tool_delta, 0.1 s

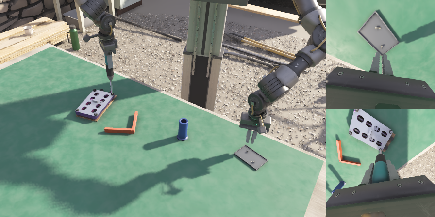R -237 716 1212, 0 100 0, -39 0 92, 33. L 370 865 876, 0 100 0, -97 0 26, 8. Base. Camera 926, 1 63 78, 100 -2 0

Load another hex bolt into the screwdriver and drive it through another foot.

R500501500500500500467 L500500500500500500501 B500500500
